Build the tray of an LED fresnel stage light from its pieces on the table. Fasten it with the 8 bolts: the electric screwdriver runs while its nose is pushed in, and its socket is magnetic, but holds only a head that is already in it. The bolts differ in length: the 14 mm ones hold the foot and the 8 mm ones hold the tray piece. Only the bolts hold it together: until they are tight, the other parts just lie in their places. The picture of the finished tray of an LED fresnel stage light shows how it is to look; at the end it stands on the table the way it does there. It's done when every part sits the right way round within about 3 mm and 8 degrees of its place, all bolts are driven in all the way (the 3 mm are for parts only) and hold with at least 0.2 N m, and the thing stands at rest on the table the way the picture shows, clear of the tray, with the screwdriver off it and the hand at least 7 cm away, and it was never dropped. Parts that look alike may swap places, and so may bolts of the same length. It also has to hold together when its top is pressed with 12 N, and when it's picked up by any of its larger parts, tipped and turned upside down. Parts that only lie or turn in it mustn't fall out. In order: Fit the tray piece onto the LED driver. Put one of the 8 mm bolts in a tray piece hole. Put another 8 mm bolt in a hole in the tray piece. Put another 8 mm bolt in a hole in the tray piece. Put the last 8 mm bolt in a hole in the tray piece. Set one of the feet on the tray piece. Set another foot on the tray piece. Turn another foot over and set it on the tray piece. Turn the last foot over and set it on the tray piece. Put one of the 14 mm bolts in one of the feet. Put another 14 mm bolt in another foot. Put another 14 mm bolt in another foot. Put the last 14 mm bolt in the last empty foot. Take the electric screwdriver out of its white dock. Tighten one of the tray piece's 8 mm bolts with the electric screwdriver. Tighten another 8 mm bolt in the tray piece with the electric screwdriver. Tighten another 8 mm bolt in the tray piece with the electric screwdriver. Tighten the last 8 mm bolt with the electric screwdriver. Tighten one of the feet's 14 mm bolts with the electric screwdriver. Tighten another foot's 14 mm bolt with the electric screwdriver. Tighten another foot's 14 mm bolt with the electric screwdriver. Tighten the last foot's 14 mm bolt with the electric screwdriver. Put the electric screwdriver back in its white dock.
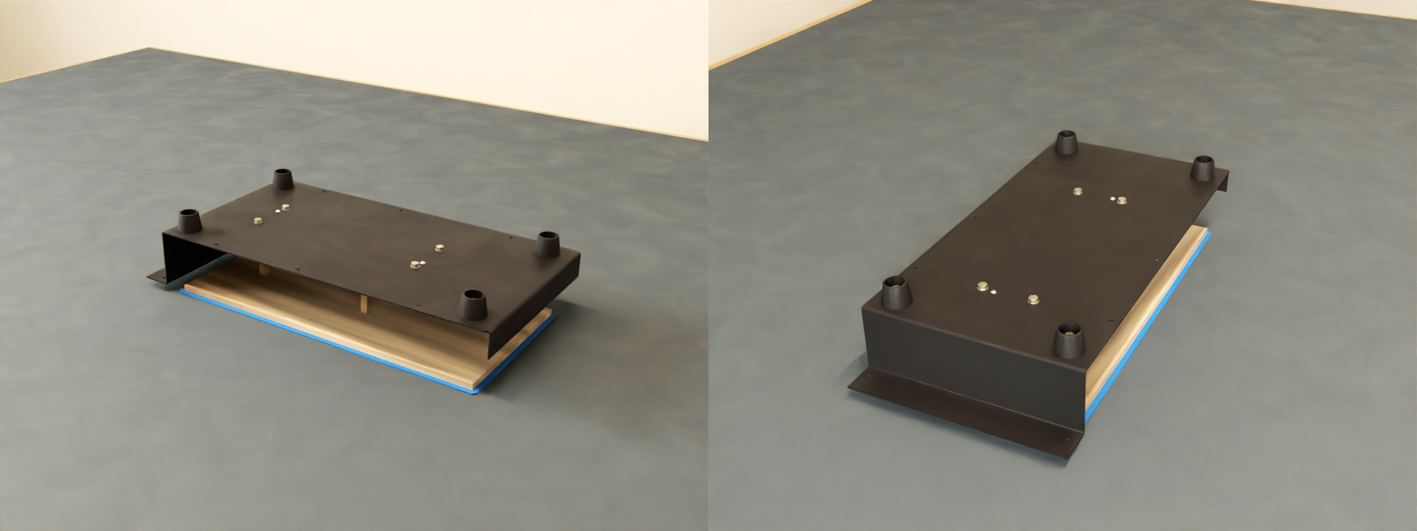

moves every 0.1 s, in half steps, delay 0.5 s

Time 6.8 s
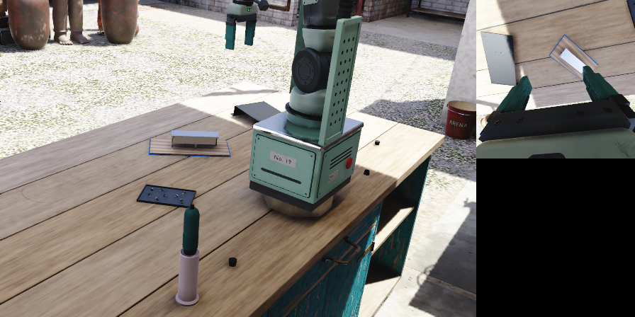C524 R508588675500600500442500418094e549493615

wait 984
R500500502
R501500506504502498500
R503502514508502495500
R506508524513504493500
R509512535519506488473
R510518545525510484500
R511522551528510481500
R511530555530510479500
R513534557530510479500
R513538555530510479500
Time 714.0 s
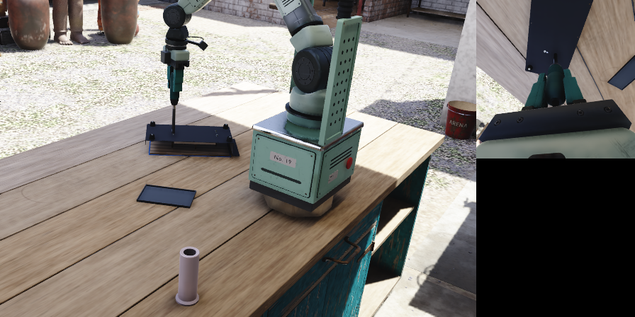C524 R459625666500600500553500415030e521516647

R502510502
hold
R500506500
hold
R502508500
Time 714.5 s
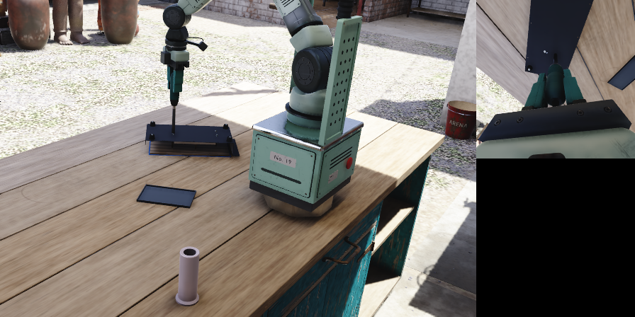C524 R459625666500600500553500415030e521517647

hold
hold
hold
hold
R502508502
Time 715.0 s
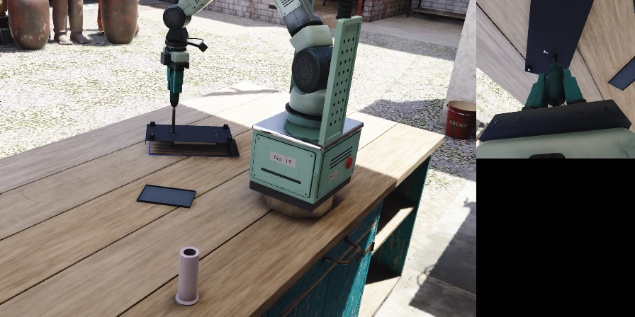C524 R459626666500600500553500415030e521517647

hold
R502508502
R502508500
hold
hold
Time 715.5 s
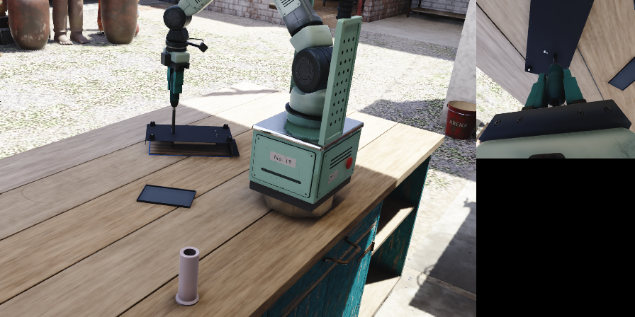C524 R459626666499600500553500415030e521517647

R500508500
hold
hold
hold
R502508500
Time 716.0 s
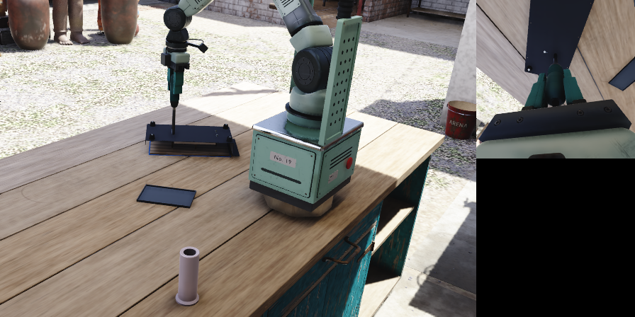C524 R459627666499600500553500415030e521517647

hold
hold
hold
hold
hold
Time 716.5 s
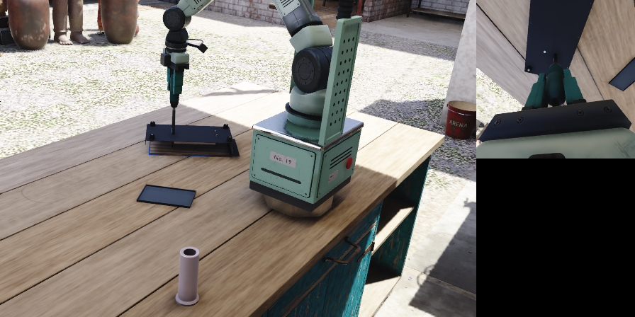C524 R459627666500600500553500415030e520517647

hold
hold
hold
hold
hold
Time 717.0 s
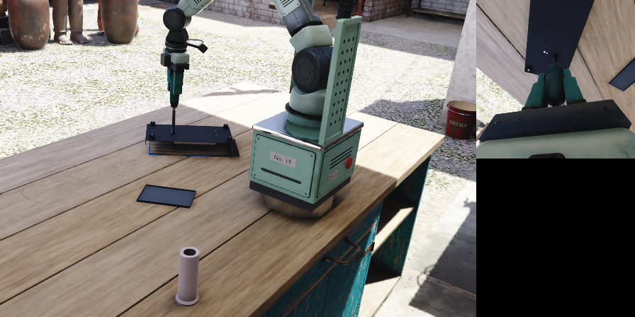C524 R459627666500600500553501415030e520517647

hold
hold
hold
hold
hold
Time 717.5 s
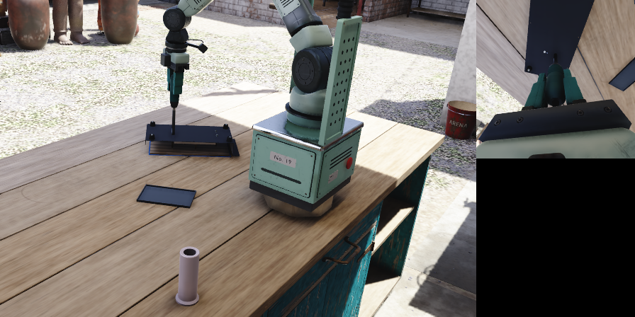C524 R459627666500600500553501415030e520517647

hold
hold
hold
hold
hold
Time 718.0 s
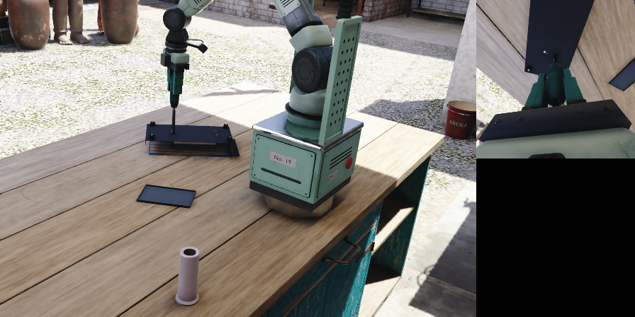C524 R459627666500600500553501415030e520517647

hold
hold
hold
hold
hold
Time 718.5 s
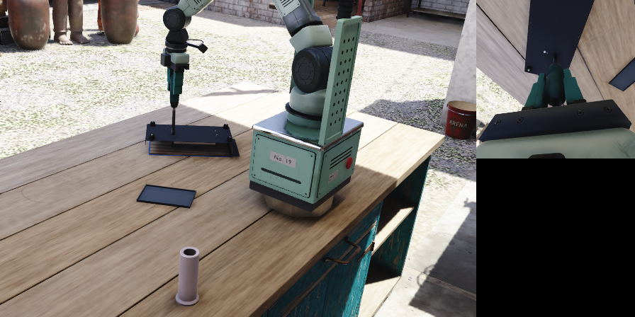C524 R459627666500600500553501415030e520517647

R502502502
R502496502
R506488503
R515482507500502498500
R532474515500508496500
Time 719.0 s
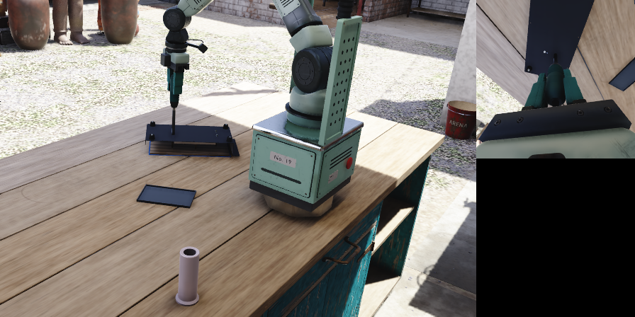C524 R459627666500600500553501415030e520517647

R544472520500512500500
R567478528500518500500
R586486534500522500500
R592490535500522500500
R592490533500522500500
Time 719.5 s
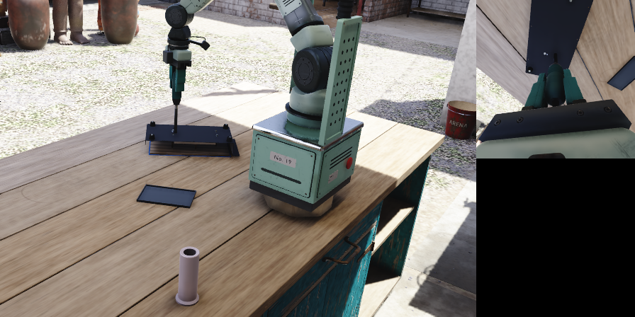C524 R462624667500600500552500414030e522516647

R579492531500520500500
R561494524500516498500
R538498516500510498500
R521500508500506500500
R508500503
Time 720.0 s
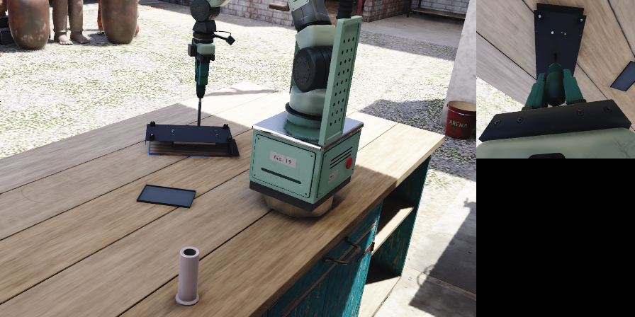C524 R480620674500600500537500407030e535508645

hold
R500500500
hold
hold
R500498500
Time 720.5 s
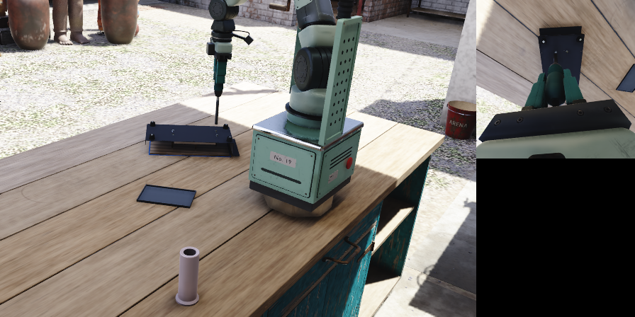C524 R494619680500600500525500403030e542505643

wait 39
R500502500
R500506500
R500512498
R500518498
R500516500
R498512500
R498508500
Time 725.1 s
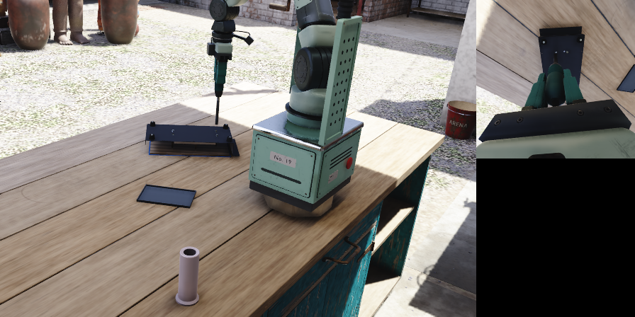C524 R494620680500600500525500403030e542505644

R500506500
hold
R500502500
R500502500
R502502498
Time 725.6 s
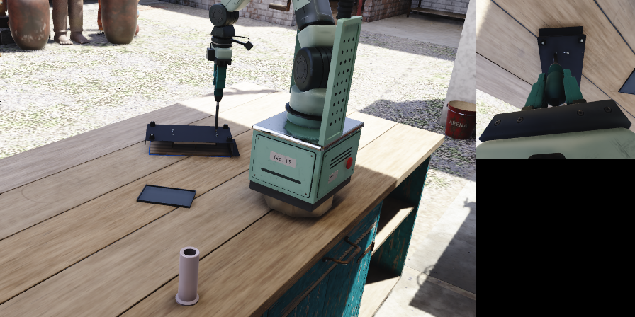C524 R494623680500600500525500403030e541507646

R504498498
R504498498
R502498496
R502498496
R502500496
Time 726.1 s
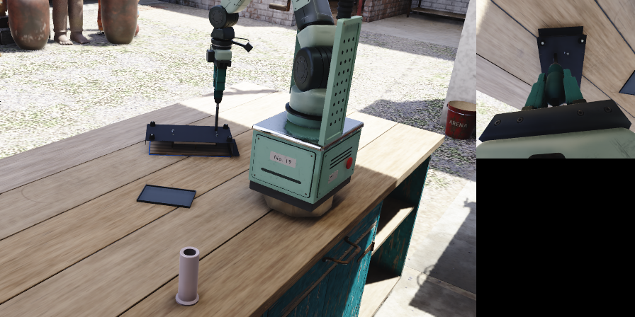C524 R494625680500600500525500403030e540508646

R504500498
hold
hold
hold
R498498502
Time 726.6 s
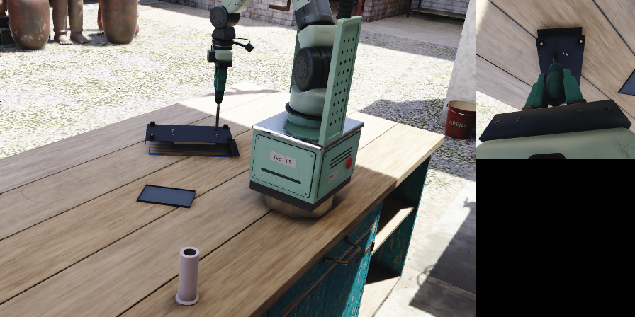C524 R495625679500600500525500403030e540507646

hold
R496500502
hold
hold
R500500502
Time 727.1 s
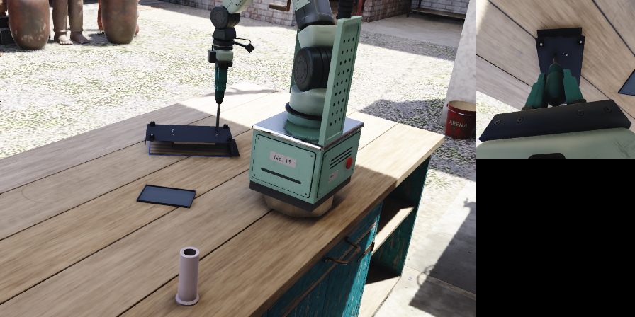C524 R495625679500600500525500403030e541507645

hold
hold
hold
hold
hold
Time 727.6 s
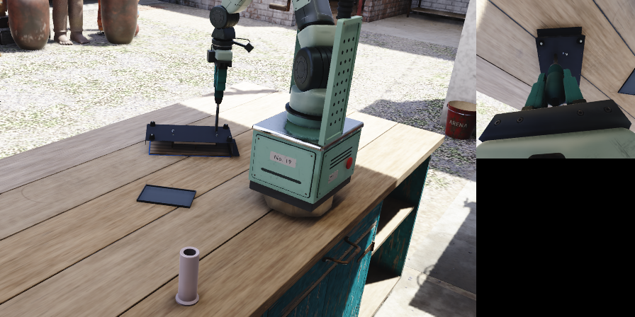C524 R495625679500600499525499403030e540507646

hold
hold
hold
hold
hold
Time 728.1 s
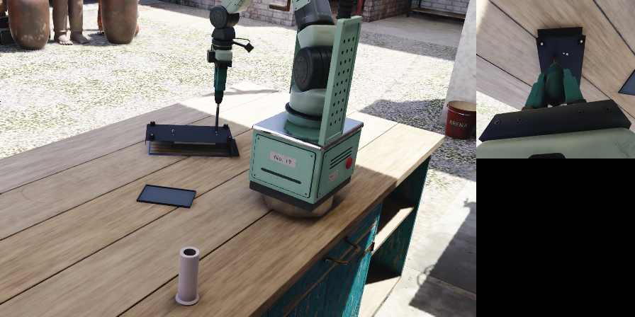C524 R495625679500600500525500403030e540507646

hold
hold
hold
hold
hold
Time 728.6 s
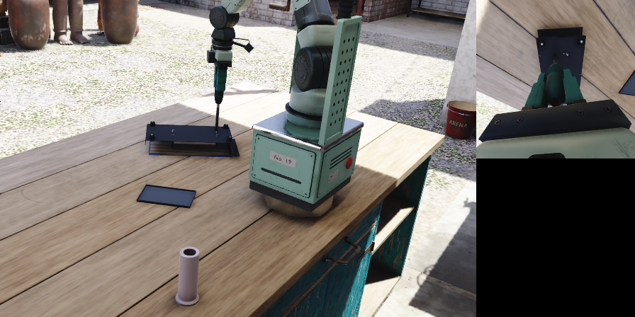C524 R495625679500600500525500403030e540507646

hold
hold
hold
hold
hold
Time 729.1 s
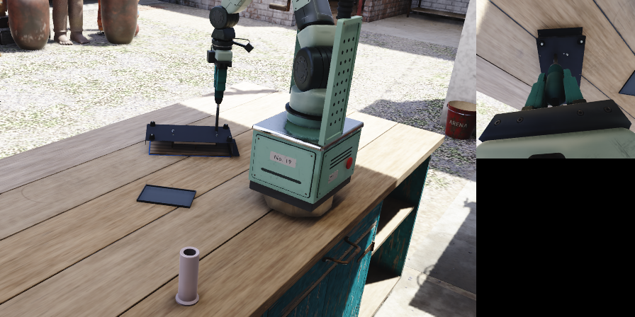C524 R495625679500600500525500403030e540507646

hold
hold
hold
hold
hold
hold
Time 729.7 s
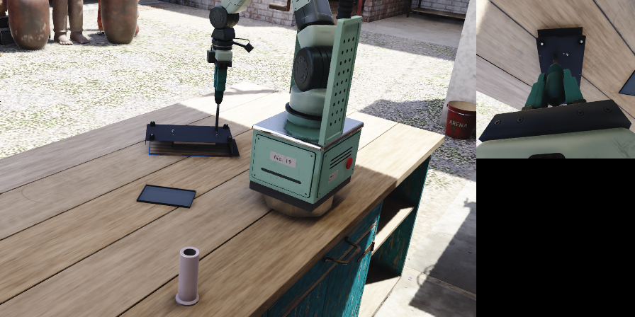C524 R495625679500600500525500403030e540507646

hold
hold
hold
hold
hold
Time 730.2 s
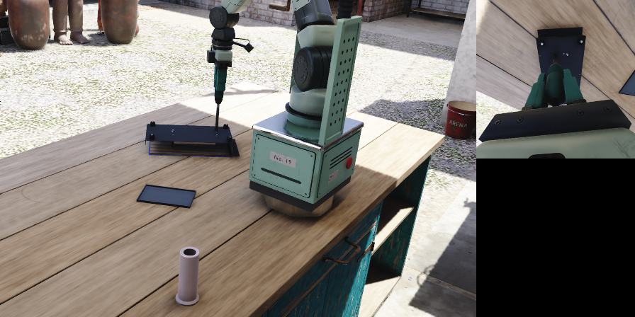C524 R495625679500600500525500403030e540507646

R500502500
R500506500
R500508500
R500510500
hold
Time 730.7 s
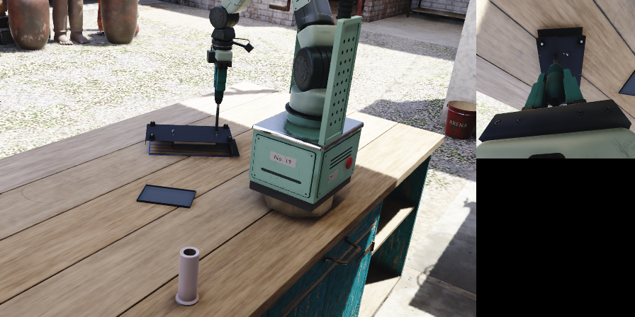C524 R495625679500600500525500403030e540507646

hold
R500506500
hold
hold
hold
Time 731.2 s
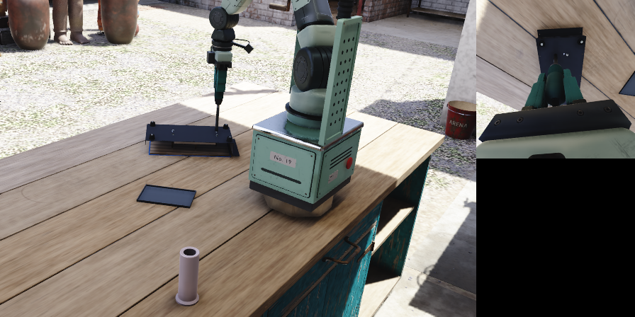C524 R495626679500600500525500403030e540508646

R500508500
hold
hold
hold
R500508500
